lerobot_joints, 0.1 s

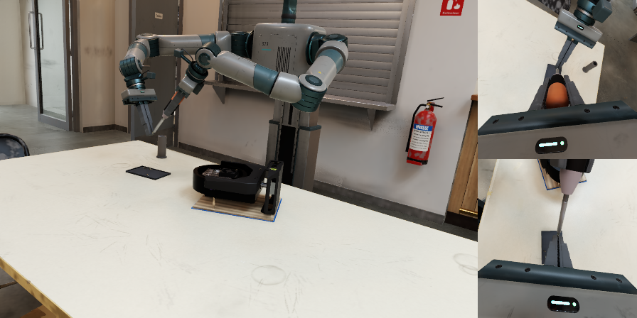R joints 84 46 -100 90 -72 57 -55, 647 -201 170, 0 46 -89, 100 1 1, 2. L joints 67 18 -62 88 -95 72 5, 647 -95 273, 0 -65 -76, -83 -42 36, 35. Torso joints 777. Base. Camera 1597 917 475, -78 -57 -26, -60 79 8
{"right_j1.pos": 83.6, "right_j2.pos": 46.0, "right_j3.pos": -99.9, "right_j4.pos": 90.1, "right_j5.pos": -72.4, "right_j6.pos": 57.4, "right_j7.pos": -54.6, "right_grip.pos": 1, "left_j1.pos": 66.9, "left_j2.pos": 17.8, "left_j3.pos": -62.5, "left_j4.pos": 88.3, "left_j5.pos": -95.0, "left_j6.pos": 72.2, "left_j7.pos": 4.8, "left_grip.pos": 27, "t1.pos": 776.5, "forward.pos": 0.0, "left.pos": 0.0, "turn_left.pos": 0.0}

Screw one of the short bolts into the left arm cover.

{"right_j1.pos": 83.7, "right_j2.pos": 46.1, "right_j3.pos": -99.9, "right_j4.pos": 90.1, "right_j5.pos": -72.3, "right_j6.pos": 57.5, "right_j7.pos": -54.6, "right_grip.pos": 0, "left_j1.pos": 67.0, "left_j2.pos": 17.7, "left_j3.pos": -62.5, "left_j4.pos": 88.2, "left_j5.pos": -95.0, "left_j6.pos": 72.2, "left_j7.pos": 4.8, "left_grip.pos": 20, "t1.pos": 776.7, "forward.pos": 0.0, "left.pos": 0.0, "turn_left.pos": 0.0}
